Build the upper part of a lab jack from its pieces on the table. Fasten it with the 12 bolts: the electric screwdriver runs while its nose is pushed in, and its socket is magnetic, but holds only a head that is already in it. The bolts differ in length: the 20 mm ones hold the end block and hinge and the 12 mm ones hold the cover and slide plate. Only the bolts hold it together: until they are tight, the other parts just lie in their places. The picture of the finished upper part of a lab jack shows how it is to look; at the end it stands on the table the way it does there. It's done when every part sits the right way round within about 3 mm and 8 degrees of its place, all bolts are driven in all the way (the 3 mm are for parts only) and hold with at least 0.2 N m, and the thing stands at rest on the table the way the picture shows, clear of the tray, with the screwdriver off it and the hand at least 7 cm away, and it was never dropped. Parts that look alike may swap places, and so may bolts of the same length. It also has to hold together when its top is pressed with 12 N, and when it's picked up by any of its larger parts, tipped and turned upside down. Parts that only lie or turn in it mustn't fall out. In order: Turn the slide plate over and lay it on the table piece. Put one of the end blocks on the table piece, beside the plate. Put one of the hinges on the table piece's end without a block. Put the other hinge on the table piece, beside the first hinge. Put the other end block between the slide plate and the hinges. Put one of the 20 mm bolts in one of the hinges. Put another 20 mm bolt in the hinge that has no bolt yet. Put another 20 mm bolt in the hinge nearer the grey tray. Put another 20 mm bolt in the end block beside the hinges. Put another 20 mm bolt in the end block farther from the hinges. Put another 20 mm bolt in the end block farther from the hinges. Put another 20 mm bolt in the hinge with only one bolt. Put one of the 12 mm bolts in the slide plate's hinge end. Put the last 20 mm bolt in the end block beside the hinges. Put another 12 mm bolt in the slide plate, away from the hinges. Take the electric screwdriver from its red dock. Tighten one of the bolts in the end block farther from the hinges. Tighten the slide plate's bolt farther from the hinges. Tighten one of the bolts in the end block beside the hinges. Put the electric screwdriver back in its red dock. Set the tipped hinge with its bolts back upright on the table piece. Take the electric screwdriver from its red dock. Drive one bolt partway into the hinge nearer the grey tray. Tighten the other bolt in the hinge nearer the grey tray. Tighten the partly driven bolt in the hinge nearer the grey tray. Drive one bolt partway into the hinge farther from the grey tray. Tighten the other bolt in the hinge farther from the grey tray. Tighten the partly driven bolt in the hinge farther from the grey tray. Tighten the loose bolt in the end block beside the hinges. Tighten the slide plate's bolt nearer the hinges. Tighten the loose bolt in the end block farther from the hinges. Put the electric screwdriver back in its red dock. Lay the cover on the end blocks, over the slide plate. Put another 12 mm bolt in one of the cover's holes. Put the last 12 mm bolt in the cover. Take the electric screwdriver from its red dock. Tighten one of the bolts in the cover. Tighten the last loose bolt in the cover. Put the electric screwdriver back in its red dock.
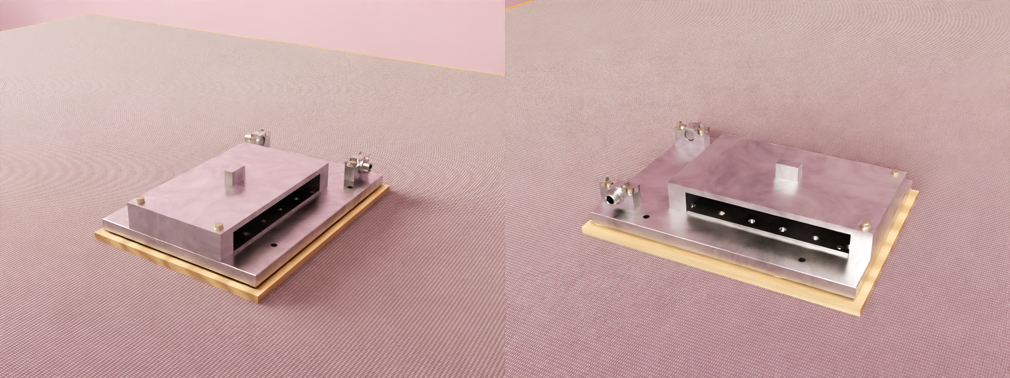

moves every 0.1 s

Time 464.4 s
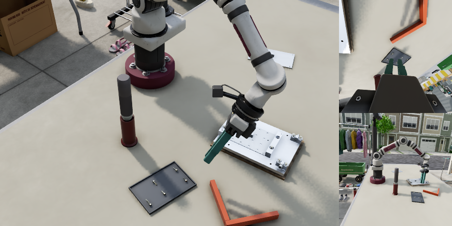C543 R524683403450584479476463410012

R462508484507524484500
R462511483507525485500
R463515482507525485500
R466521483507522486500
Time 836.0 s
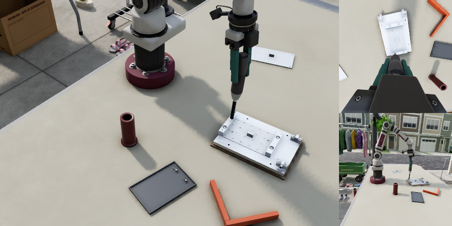C543 R547658453508599489425499434033

hold
hold
R500504500
hold
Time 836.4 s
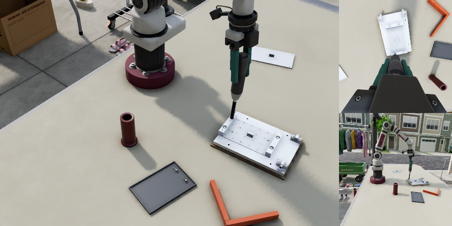C543 R547658453509599489425499434033

hold
hold
hold
hold
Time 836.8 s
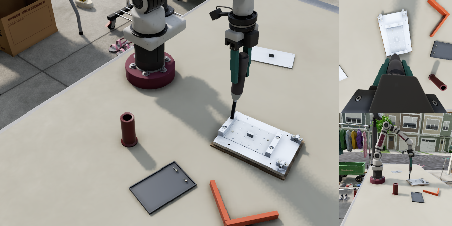C543 R547659453508599489425499434033

hold
R501504500
hold
hold
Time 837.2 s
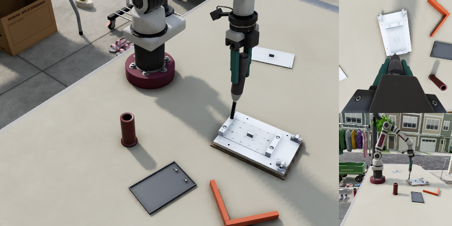C543 R547659453508599489425499434033

hold
hold
hold
hold
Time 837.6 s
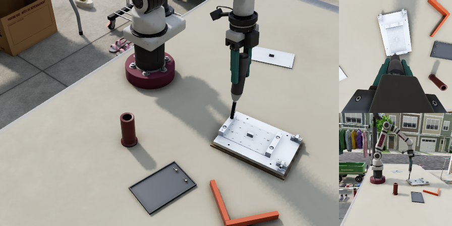C543 R547659453508599489425499434033

hold
hold
hold
hold
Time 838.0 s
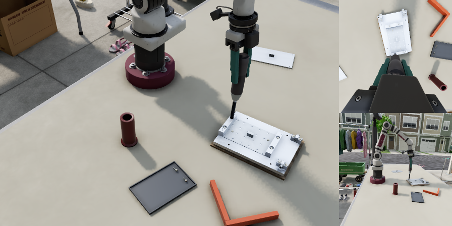C543 R547659453508599489425499434033

hold
hold
hold
hold
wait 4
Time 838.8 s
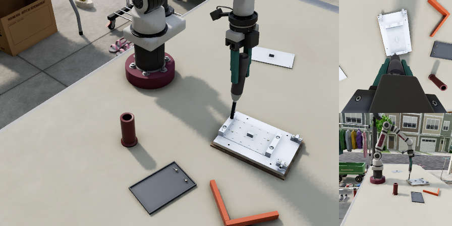C543 R547659453508599489425499434033

R500501500
R500498500
R500496500
R500494500
